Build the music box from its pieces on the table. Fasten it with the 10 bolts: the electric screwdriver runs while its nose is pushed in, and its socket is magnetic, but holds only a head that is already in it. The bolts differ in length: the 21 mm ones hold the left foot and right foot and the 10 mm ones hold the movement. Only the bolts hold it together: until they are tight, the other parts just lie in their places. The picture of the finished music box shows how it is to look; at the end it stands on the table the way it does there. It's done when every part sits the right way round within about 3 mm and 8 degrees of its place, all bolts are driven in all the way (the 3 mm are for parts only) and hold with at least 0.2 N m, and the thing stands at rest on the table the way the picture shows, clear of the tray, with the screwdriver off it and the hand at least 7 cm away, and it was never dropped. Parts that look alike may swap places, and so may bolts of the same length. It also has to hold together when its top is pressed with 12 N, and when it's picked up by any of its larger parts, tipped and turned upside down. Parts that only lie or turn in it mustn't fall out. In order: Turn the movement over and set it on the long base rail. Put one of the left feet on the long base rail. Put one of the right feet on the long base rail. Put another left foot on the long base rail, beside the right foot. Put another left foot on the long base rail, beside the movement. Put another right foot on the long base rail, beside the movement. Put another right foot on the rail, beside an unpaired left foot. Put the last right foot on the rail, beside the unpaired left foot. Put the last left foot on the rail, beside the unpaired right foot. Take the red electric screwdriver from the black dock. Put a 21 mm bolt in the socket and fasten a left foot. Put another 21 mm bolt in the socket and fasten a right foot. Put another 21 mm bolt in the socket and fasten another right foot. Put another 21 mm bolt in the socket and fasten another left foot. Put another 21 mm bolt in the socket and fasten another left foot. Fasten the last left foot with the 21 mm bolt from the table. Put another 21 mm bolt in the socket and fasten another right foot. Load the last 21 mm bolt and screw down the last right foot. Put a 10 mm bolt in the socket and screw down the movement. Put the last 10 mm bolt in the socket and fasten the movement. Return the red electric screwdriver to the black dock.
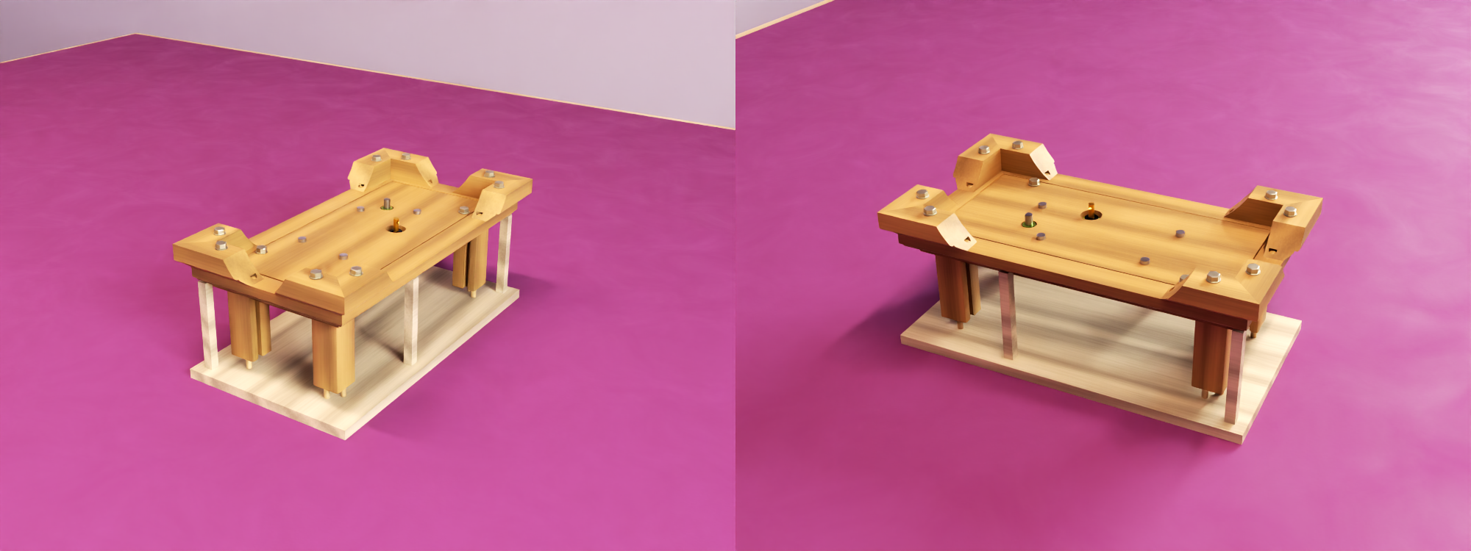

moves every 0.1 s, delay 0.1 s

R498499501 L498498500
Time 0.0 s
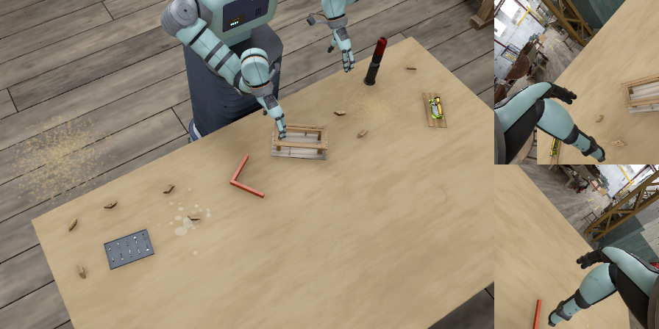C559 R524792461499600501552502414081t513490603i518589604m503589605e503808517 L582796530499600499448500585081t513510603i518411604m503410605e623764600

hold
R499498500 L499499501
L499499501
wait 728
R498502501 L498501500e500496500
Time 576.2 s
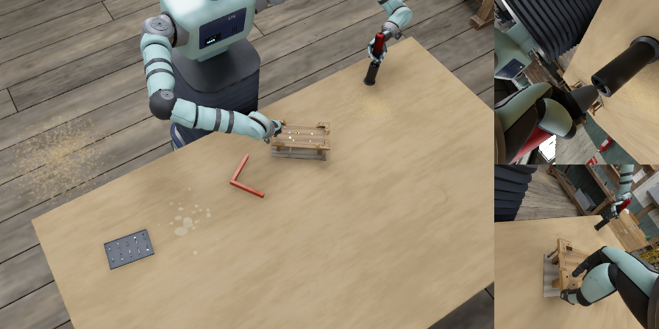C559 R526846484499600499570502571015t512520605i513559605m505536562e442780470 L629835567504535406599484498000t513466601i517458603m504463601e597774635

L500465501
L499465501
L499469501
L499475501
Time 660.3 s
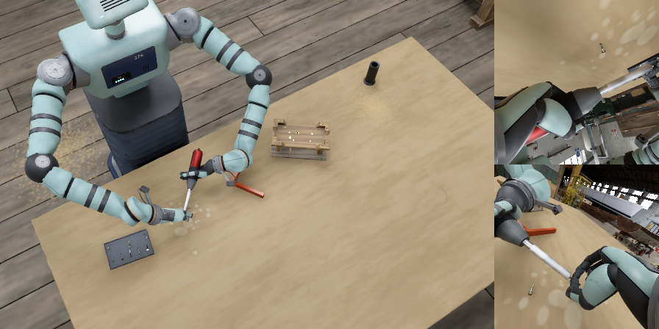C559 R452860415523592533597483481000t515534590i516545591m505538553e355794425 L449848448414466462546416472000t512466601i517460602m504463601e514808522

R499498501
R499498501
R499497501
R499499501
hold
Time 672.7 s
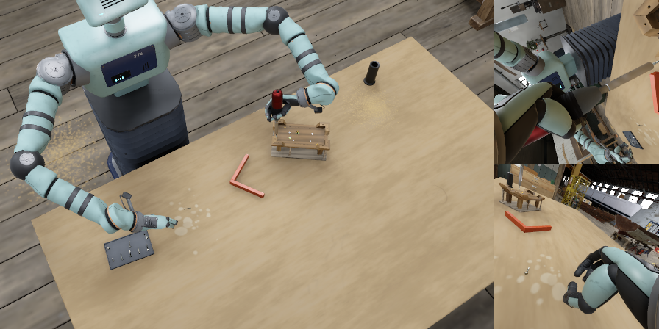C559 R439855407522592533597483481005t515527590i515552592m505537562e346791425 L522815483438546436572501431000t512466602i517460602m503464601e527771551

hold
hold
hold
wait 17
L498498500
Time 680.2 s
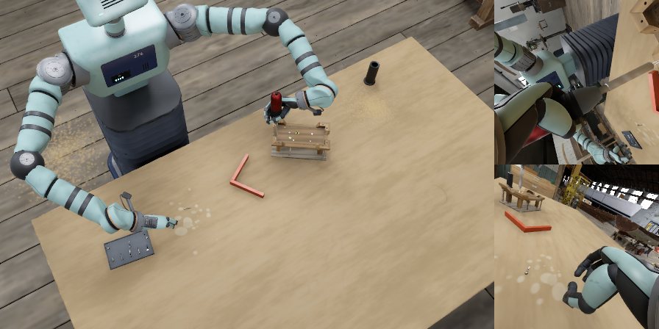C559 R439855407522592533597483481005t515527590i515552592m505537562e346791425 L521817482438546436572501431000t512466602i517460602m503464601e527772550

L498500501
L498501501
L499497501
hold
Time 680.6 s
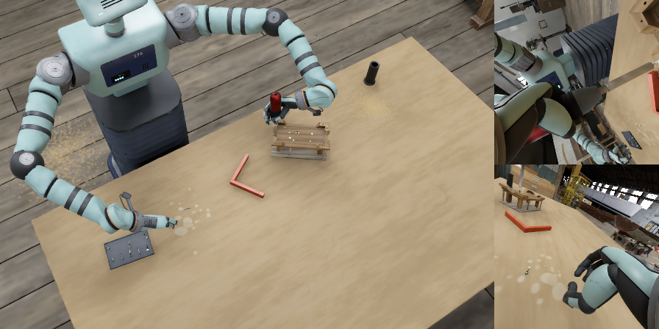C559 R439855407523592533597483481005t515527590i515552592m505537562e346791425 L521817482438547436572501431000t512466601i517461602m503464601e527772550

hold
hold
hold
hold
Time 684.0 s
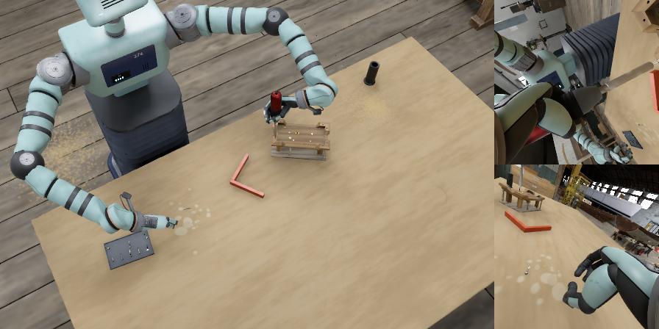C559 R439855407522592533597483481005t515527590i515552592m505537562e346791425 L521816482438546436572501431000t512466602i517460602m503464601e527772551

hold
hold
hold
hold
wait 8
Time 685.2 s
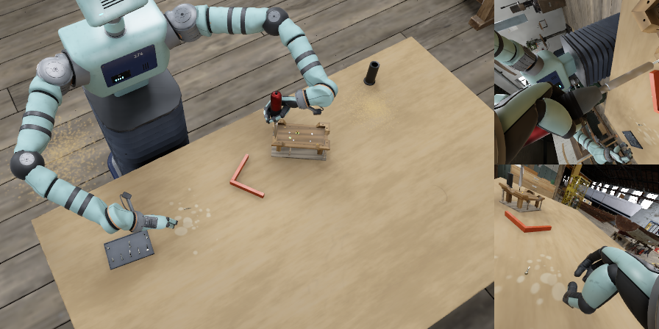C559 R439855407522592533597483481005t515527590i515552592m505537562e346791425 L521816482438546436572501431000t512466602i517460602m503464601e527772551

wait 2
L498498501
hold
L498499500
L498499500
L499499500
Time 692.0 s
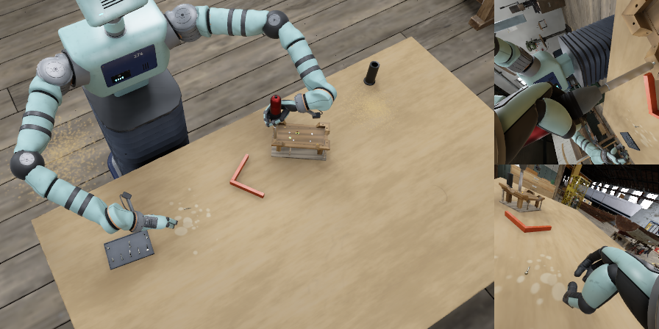C559 R439855407522592533597483481005t515527590i515552592m505537562e346791425 L521820481438546436572501431000t512466601i517460602m503464601e527774550

L499502501
L499502501
hold
hold
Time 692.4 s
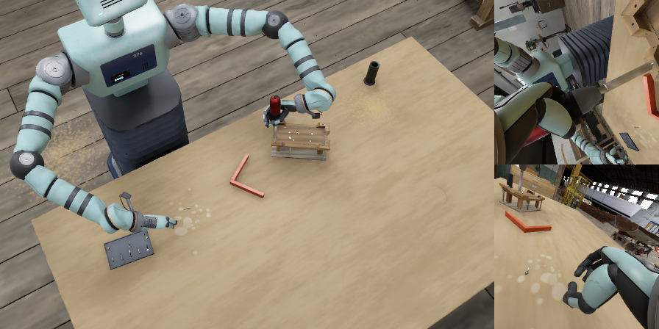C559 R439855407523592533597483481005t515527590i515552592m505537562e346791425 L521821481439547437572501431000t512466601i517460602m503464601e527774549

hold
hold
hold
hold
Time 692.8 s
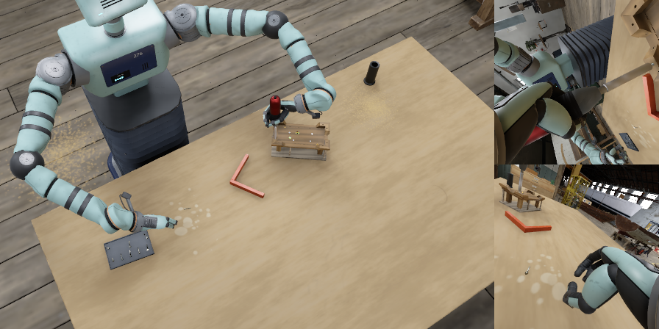C559 R439855407523592533597483481005t515527590i515552592m505537562e346791425 L521821481439547437572501431000t512466601i517460602m503464601e527774549

hold
Lt505477489
L499501501
hold
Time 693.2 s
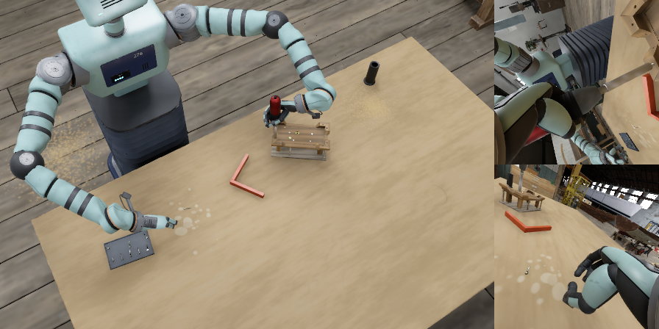C559 R439855407523592533597483481005t515527590i515552592m505537562e346791425 L521821481439547437572501431000t512466601i517460602m503464601e527774549

hold
hold
hold
hold
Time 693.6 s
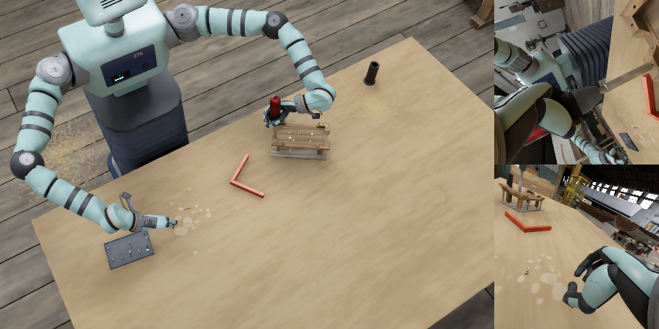C559 R439855407523592533597483481005t515527590i515552592m505537562e346791425 L521821481439547437572501431000t512466601i517460602m503464601e527775549

hold
hold
L499501501
hold
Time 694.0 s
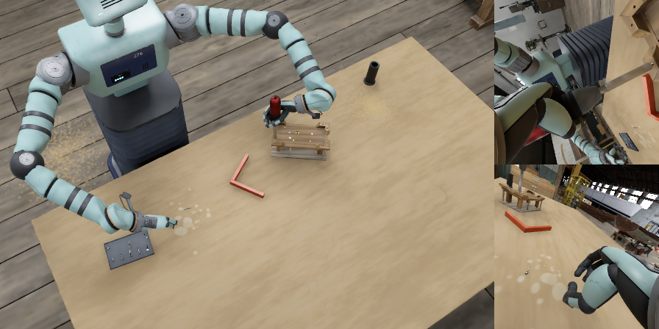C559 R439855407523592533597483481005t515527590i515552592m505537562e346791425 L521822481439547437572501431000t512466601i517460602m503464601e527775549

hold
hold
hold
hold
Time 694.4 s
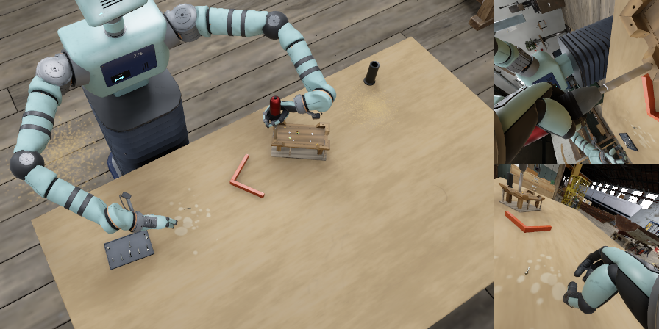C559 R439855407523592533597483481005t515527590i515552592m505537562e346791425 L521822481439547437572501431000t512466601i517460602m503464601e527775549

hold
hold
R494500496498498501500
R487502490496495502500
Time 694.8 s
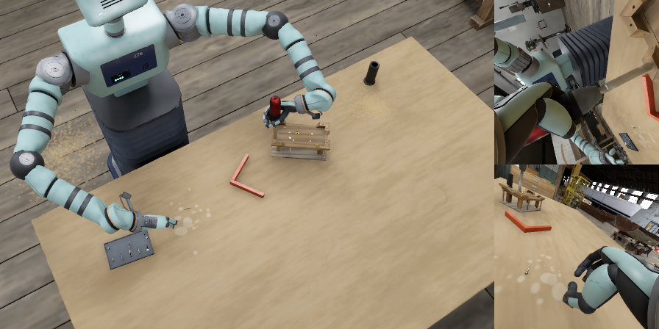C559 R439855407522592532597483481005t515527590i515552592m505537562e346791425 L521822481439547437572501431000t512466601i517460602m503464601e527775549

R480502484493491502500
R476502479491488503500 L499500501
R474502479490486505500
R475503481489486505500
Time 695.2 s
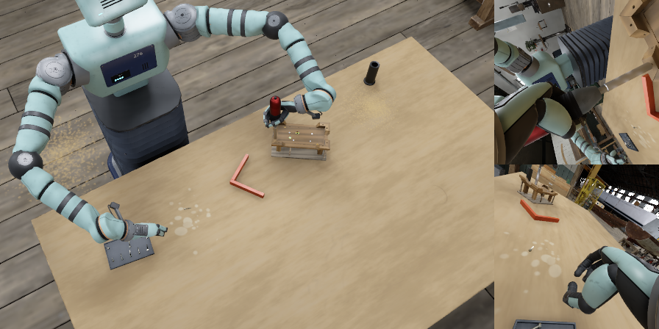C559 R429857398514596524599486497005t515527590i515552592m505537562e345792425 L521822481439547437572501431000t512466601i517460602m503464601e527775549

R477504482488486505500 Li499516492
R480505484489486505500
R483508486489487505500 Li499516491
R485513488489487504500 L500501501i499517490
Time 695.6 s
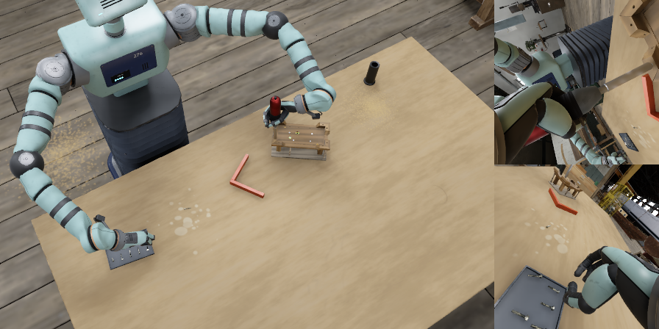C559 R419859390503599510598495521005t515527590i515552592m505537562e346791425 L521822481439547437572501431000t512466601i517460603m503464601e527775549

R490516493492490503500
R496516499496495502500 Li499516491
R499510501
R500503501499500501500
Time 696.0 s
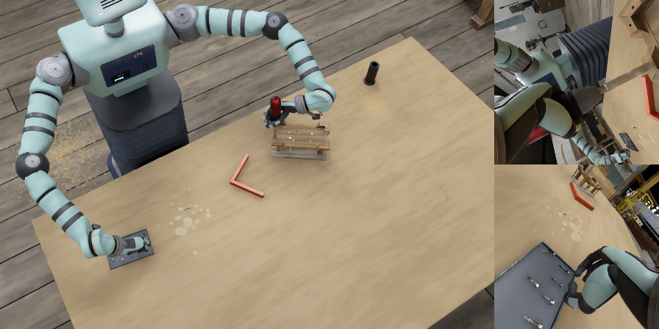C559 R416867387498600500595501533005t515527590i515552592m505537562e349794425 L521822481439547437572501431000t512466601i517460603m503464601e527775549

L499501501
L498501501
hold
hold
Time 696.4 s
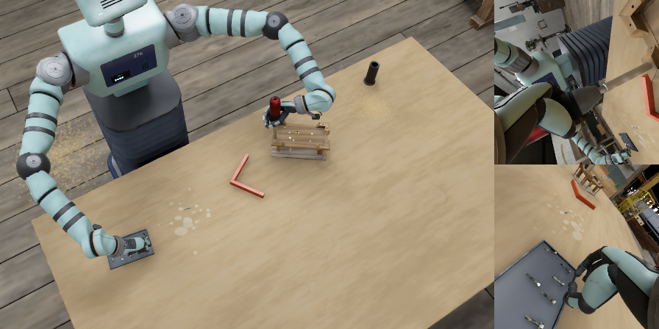C559 R416867387498600500595502532005t515527590i515552592m505537562e349795425 L521822481439547437572501431000t512466601i517460603m503464601e527775549

L500501502t506477488
hold
L500501501
Lt505477489
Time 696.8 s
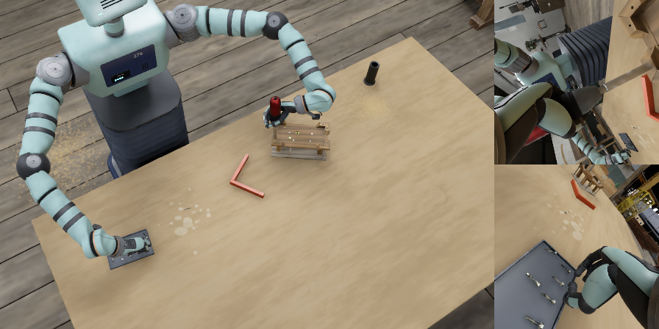C559 R416867387498600500595502532005t515527590i515552592m505537562e349795425 L521822481439547437572501431000t512465601i517460603m503464601e527775549

hold
hold
hold
hold
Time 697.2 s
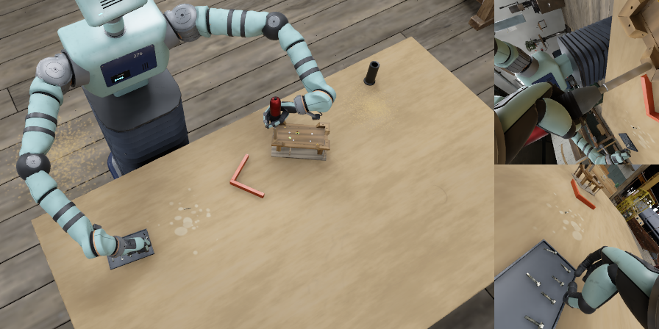C559 R416867387498600500595502532005t515527590i515552592m505537562e349795425 L521822481439547437572501431000t512466601i517460603m503464601e527775549

hold
hold
L499501502
hold
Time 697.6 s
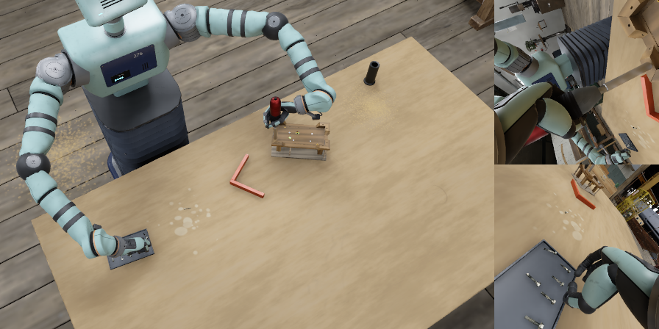C559 R416867387498600500595502532005t515527590i515552592m505537562e349795425 L521823481439547437572501431000t512466601i517460603m503464601e527775549

hold
hold
hold
L499500500
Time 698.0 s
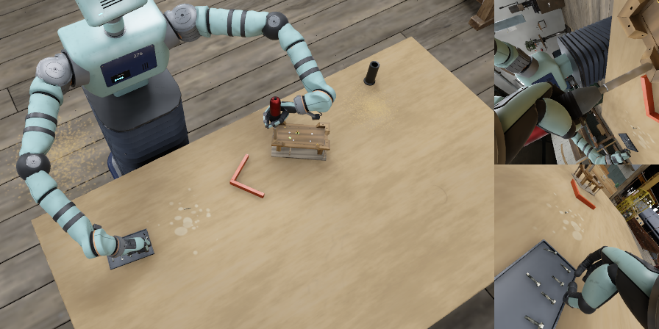C559 R416867387498600500595502532005t515527590i515552592m505537562e349794425 L521823481439547437572501431000t512466601i517460603m503464601e527775549

hold
L500501501
Li499517491m501503499
Li499518490
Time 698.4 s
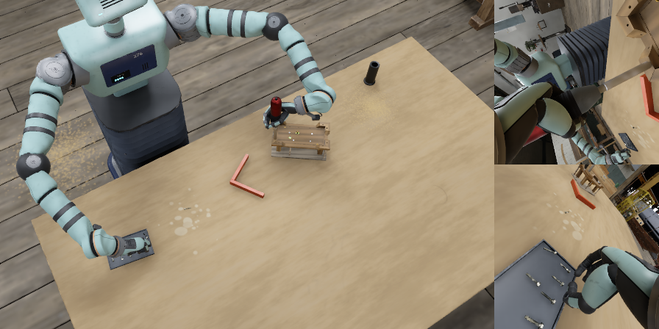C559 R416867387498600500595502532005t515527590i515552592m505537562e349794425 L521823481439547437572501431000t512465601i517460603m503464601e527775549

hold
hold
L499500502m499504498
hold
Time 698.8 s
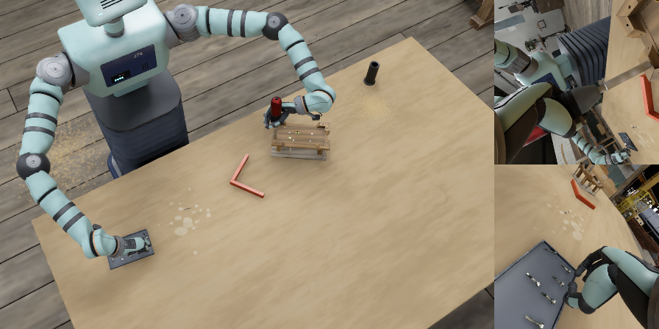C559 R416867387498600500595502532005t515527590i515552592m505537562e349794425 L521823481439547436572501431000t513465601i517460603m505464602e527775549

hold
hold
hold
hold
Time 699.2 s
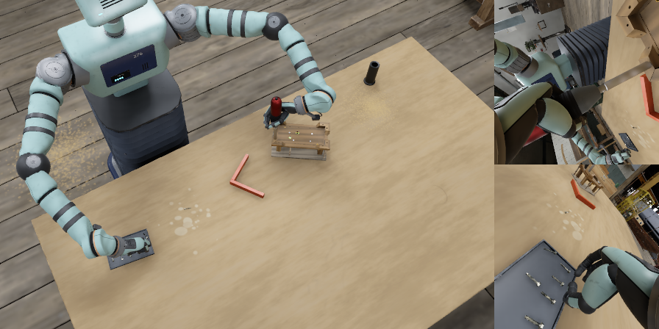C559 R416867387498600500595502532005t515527590i515552592m505537562e349794425 L521823481438547436572501431000t513466602i517460603m505464602e527775549

hold
hold
hold
hold
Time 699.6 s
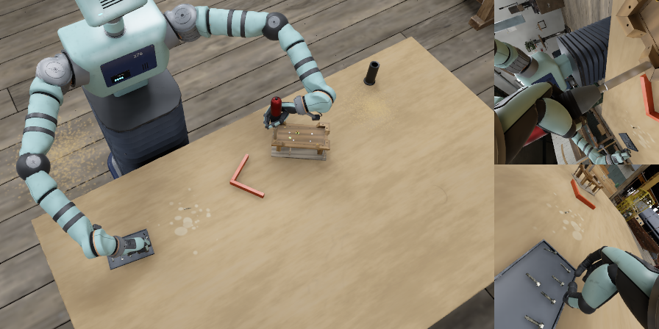C559 R416867387498600500595502532005t515527590i515552592m505537562e349794425 L521823481438547436572501431000t513466602i517460603m505464602e527775549

L499499502
L499496502
L501495507496500501500
L502496513490500503500t503477489
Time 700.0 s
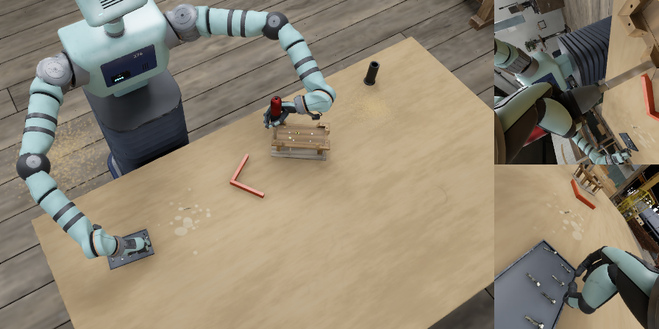C559 R416867387498600500595502532005t515527590i515552592m505537562e349794425 L521822481438546436572500431000t513466602i517460603m505464602e527775549

L503496517487500504500
L503497518487500503500
R499498502 L503498517487500503500
L503499516487500503500
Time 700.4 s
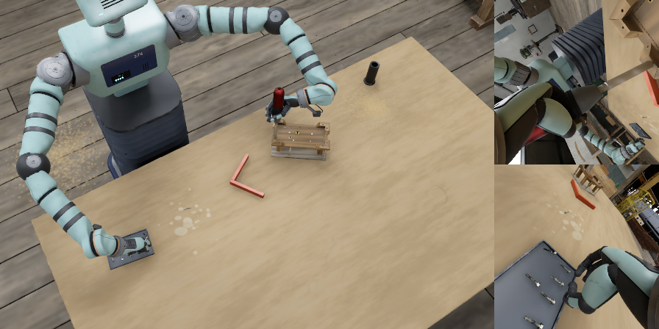C559 R416867387498600500595502532005t515527590i515552592m505537562e349794425 L522821488436529429572491432000t513466602i517460603m505464602e528776556

L503500516487500503500
L504502517487500504500
L502500513491500503500
L500498506
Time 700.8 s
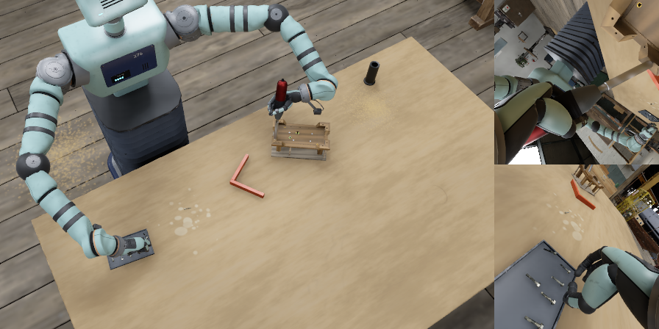C559 R416867387498600500595502532005t515527590i515552592m505537562e349794425 L524821494435510425573481435000t513466602i517460603m505464602e528778562

L500495502t502477489
L500494502
L500494503
L500494504t502476488
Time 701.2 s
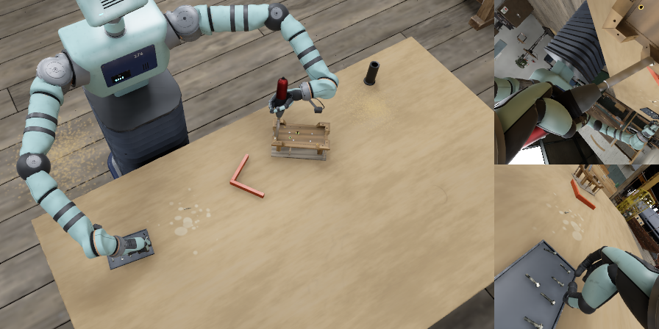C559 R416867387498600500595502532005t515527590i515552592m505537562e349794425 L525820496435509424573481435000t513466602i517460603m505464602e528778563

hold
L498497502i498519489
hold
hold
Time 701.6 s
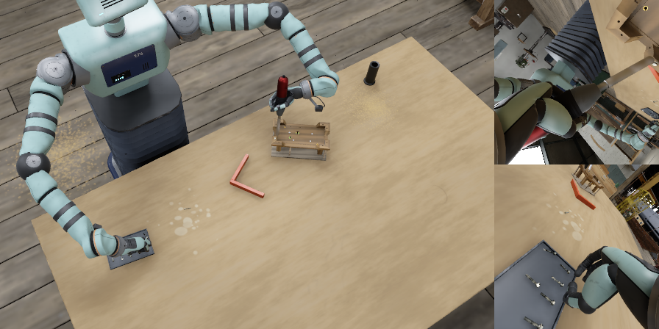C559 R416867387498600500595502532005t515527590i515552592m505537562e349794425 L525819497435509424573481435000t513466602i518460603m505464602e528778564

Li498518489
hold
hold
hold
hold
hold
hold
hold
hold
hold
Lt501476489
hold
hold
hold
Lt502476488
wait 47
Lt501477489
hold
Lt501477488
hold
hold
hold
hold
hold
hold
hold
hold
hold
hold
hold
hold
hold
hold
hold
hold
hold
hold
hold
hold
hold
hold
hold
Lt501477489
hold
hold
R497502503 L500492502501500500500
R495508505 L501485506502500501500
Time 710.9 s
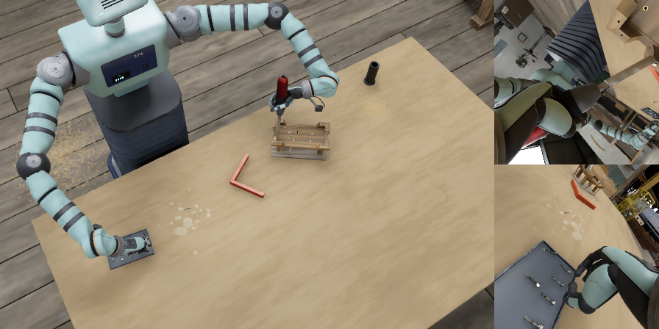C559 R416867387498600500595502532005t515527590i515552592m505537562e349794425 L525819497435509425573481435000t513466602i517461603m505465601e528778564

R494510505500500499500 L499480506504498504500
R494509504 L495479502507496509500
R496507502 L490483496509496512500
R498507501i500499500 L486488492510495513500
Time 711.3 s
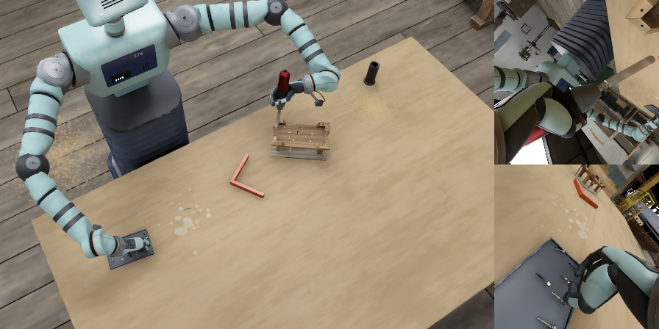C559 R414871388498600500595502532005t515527590i515552592m505537562e347797426 L526812498437508423576491436000t513466602i517461603m505465601e528775567

R498506501i500498499 L484494487510495513500e500499494
Rt500503499i500496498m500500499e505504501 L482498484510495513500
R497500501t500505498i500495498m500500497 L480501481510495513500
R497502501t500506498 L479505478511495513500e502506487
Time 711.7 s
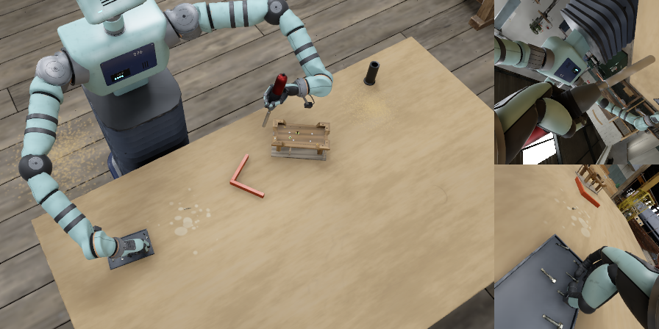C559 R414874388498600500595502532004t515527590i515550591m505537562e348798427 L520810492441508420580516442000t513466602i517461603m505465601e528775566

R498500499t500503499m500500497 L479504476510495512500
R498500500t500503499i500497500m500500497 L477506476510494513500
L475507475510494513500
Rt500503499m500500497 L475508474510495512500
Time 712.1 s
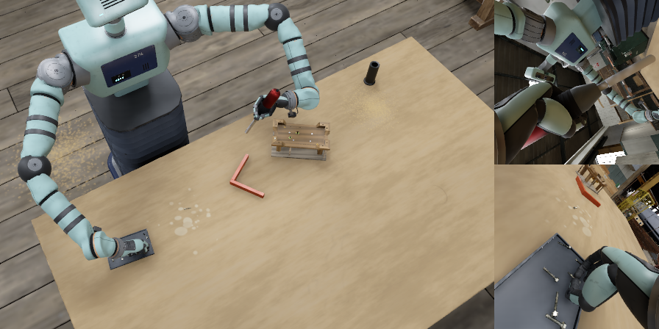C559 R414875388498600500595502532000t515533588i516546589m506537558e348799426 L511813481445509417578541453000t513466602i517461603m505465601e528777561

Rt500501501 L475509472511495513500e499508478
L475511471511494513500
Rm500501499 L474512470510494512500
Rt500501500m500501500 L473513469510494512500
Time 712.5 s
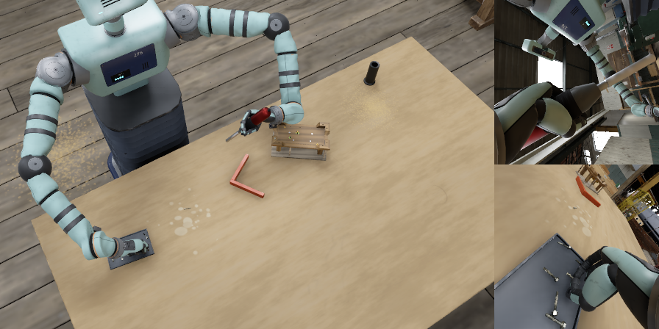C559 R414874388498600500595502532000t515534589i516545589m506537555e348799426 L501818468450511414570563467000t513466602i517461603m505465601e528781553

R498499501m500500501 L473513467511494513500e495514472
R498497501 L471513467511494513500
R499494501 L470513467510495512500
R499491501i500498500 L471511469509495511500e490516471
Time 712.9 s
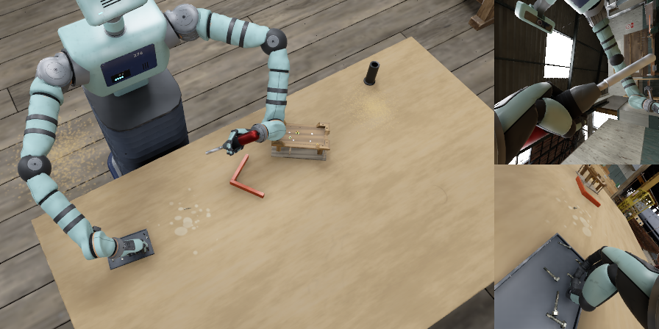C559 R414874388498600500595502532000t515534589i516545590m506537555e348799426 L489825453454515413557580483000t513466602i517461603m505465601e526788541

R499489501t500502499 L475508474508495508500
R500489502t501503499i501497499 L482506482506496506500
R500489502t501504498i501496498m500501499 L489503491504498503500
R499489501m500501498 L495500497
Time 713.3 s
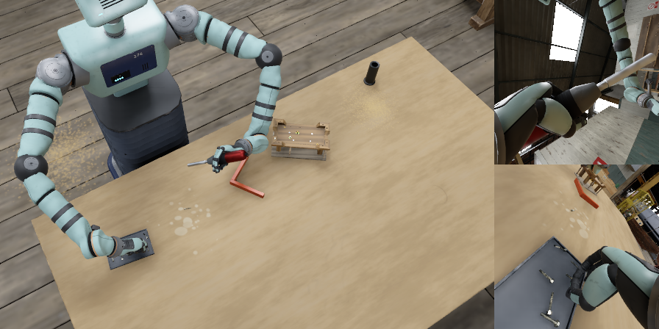C559 R414871388498600500595502532000t515534589i516545590m506537556e346796426 L479830441456518412546589495000t513466602i517461603m505465601e522794532

R499492502t500504498
R500496502m500500498
Ri500496498
hold
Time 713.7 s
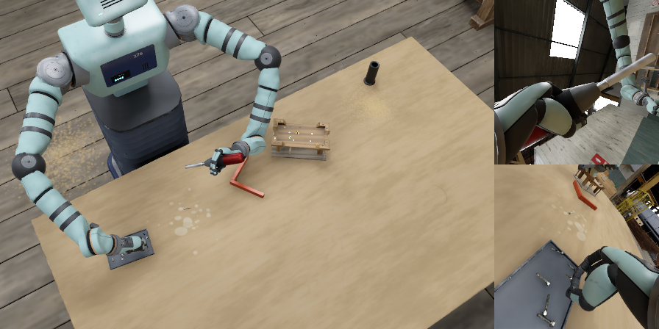C559 R414868388498600500595502532000t515534589i516545590m506538554e346795425 L478831440457519412545589497000t513466602i517461603m505465601e521795531

hold
Rt501505498
Ri501495498 L500497502500500500500
hold
